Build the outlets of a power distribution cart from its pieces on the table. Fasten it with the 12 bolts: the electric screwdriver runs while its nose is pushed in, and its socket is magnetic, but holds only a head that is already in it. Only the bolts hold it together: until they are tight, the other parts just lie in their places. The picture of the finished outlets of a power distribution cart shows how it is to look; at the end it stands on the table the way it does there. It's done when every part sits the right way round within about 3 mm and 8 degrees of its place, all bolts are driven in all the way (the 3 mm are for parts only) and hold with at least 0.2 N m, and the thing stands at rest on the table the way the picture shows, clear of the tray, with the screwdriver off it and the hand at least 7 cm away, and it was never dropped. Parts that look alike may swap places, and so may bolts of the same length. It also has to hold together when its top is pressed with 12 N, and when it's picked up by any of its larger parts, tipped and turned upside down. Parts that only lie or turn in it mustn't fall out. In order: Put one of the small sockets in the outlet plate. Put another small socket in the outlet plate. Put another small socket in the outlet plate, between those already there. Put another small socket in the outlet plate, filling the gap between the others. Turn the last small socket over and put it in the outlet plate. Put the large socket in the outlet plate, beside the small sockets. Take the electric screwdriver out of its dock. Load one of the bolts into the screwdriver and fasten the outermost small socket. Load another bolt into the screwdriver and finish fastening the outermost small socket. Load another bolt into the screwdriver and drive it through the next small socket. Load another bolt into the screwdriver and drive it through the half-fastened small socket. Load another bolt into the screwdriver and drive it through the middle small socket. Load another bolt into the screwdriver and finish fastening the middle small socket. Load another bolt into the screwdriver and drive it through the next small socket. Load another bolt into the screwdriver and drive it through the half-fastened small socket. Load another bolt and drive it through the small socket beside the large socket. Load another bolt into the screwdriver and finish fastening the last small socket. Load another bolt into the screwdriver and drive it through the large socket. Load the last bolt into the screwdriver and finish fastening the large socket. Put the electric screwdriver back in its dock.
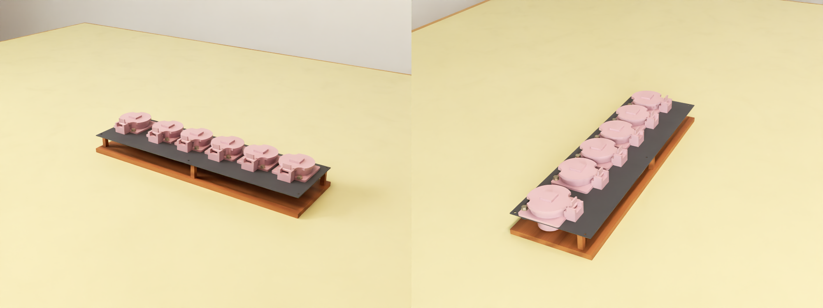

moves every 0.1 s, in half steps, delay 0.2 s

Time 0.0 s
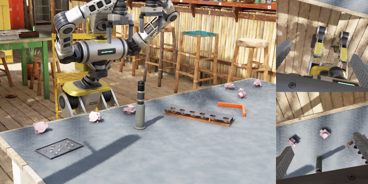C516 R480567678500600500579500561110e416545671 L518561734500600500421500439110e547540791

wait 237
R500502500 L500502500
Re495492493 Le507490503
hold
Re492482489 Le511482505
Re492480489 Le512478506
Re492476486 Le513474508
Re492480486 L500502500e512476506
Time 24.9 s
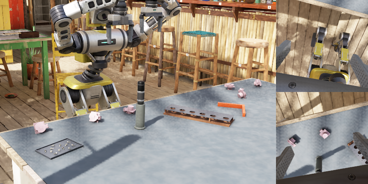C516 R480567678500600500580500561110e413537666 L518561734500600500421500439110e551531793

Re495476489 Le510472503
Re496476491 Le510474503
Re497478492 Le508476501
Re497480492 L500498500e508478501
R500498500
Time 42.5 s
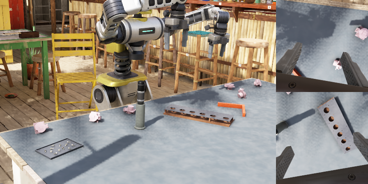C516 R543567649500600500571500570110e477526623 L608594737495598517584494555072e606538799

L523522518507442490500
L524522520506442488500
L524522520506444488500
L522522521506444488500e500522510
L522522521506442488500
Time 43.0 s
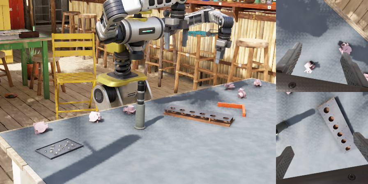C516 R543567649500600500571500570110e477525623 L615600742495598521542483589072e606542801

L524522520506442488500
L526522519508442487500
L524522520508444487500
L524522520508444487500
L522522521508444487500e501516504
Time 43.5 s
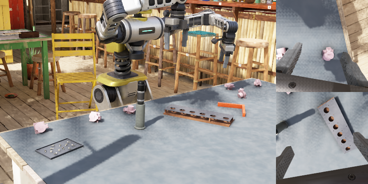C516 R543567649500600500571500570110e477525623 L621606747494597524487476596072e605546803

L522522521508444487500
L521522519507442485500
L523520518508444484500
L524520517508444484500
L524522517508444484500
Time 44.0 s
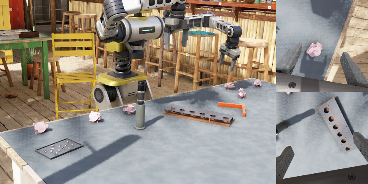C516 R543567649500600500571500570110e477525623 L627612753492596527437475573072e605549804

L523522518508444484500
L521522519508444484500
L524522520509444481500
L526522519509444481500
L523522518507444483500
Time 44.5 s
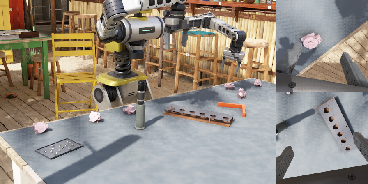C516 R543567649500600500571500570110e477525623 L634618758491595530406482529072e606551804

L521524519508448484500
L518528519507456485500
L514532517506466488500e502514499
L507532517504478492500
L502526513502488496500
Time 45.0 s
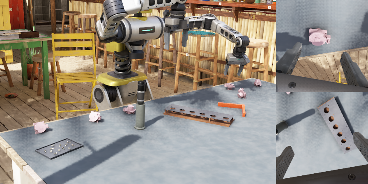C516 R543567649500600500571500570110e477525623 L639624763491594533402497481072e607552803

L500518510
hold
L500504500
hold
hold
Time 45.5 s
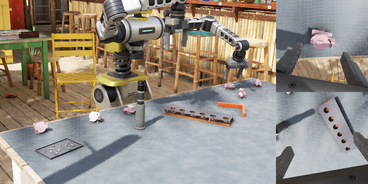C516 R543567649500600500571500570110e477525623 L640630765491594534404500473072e607555803

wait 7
L500504503
L499510506
L495522511
L495530513
L496534515497500500500
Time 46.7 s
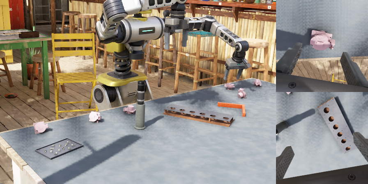C516 R543567649500600500571500570110e477525623 L640631766491594534404500474072e606555803

L499534513
L498530511e498514504
L497524507
L496514505
L500506503500498500500
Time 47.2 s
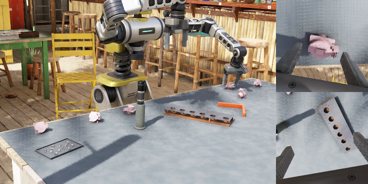C516 R543567649500600500571500570110e477526623 L639640769491594533404500474072e606557804

hold
L500502500
L499500498500500500460
L500500500500500500460
L500500500500500500460
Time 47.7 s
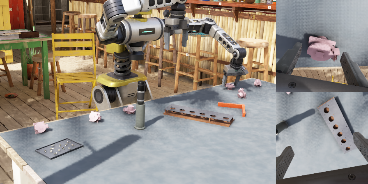C516 R543567649500600500571500570110e477526623 L639641770490594533404500473072e606558804

L500500500500500500460
L500500500500500500490
L500500500500500500490
L500500500500500500490
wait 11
L500498500
L500494500
L499484498500502500500
L497472495500504500500
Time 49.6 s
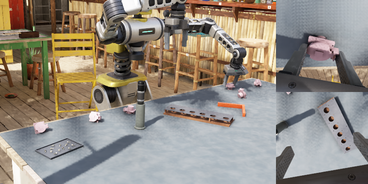C516 R543567649500600500571500570110e477526623 L639641770490594533404500473053e606558804

L492466481498510501500
L484468460494518502500
L477476440491528504500
L472486422489538505500
L468492410489544505500
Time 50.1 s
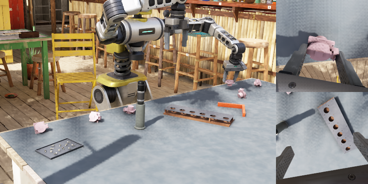C516 R543567649500600500571500570110e477526623 L636634764493595531401498483053e605557805

L464494405489548505500
L464496401488548504500
L465498399488548504500
L465496399490548503500
L465496399490548500500e521488429
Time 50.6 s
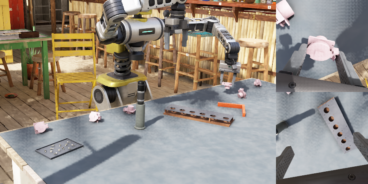C516 R543567649500600500571500570110e477526623 L627632739500597522404495526053e610555795

L465494399492548499500
L468496403492550499500
L467498406493550497500
L466496404493548497500e504494423
Re500506503 L464494405495548496500
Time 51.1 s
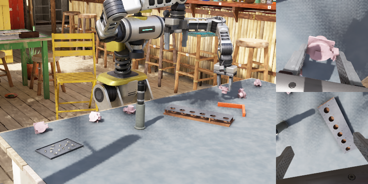C516 R543567649500600500571500570110e477525623 L617631712509599513426498567053e615553775

L465492402495548496500e494494419
L464490401497550495500
L464488401497548492500
L463496403497548492500
L467496401497548492500
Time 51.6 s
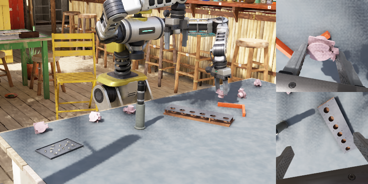C516 R543567649500600500571500570110e477525623 L607629685516599503464503593053e614552753

L467494401499548491500
L467492401499548488500
L465492402499548488500
L464494405501548487500
L467498408501546487500
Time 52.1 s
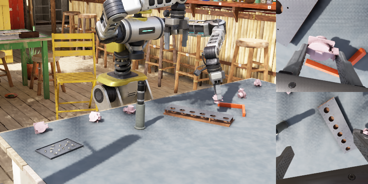C516 R543567649500600500571500570110e477525623 L598627659524597494509504600053e606553730

L471506418501540487500
L478514437500530490500
L487522460501518494500
L495522479500510497500
L500518493
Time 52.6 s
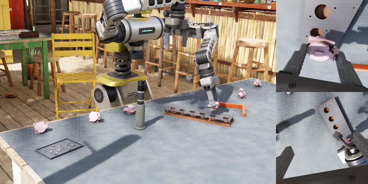C516 R543567649500600500571500570110e477525623 L589629638530594486543500590053e592557713

L499510498
L500504500
hold
hold
hold
hold
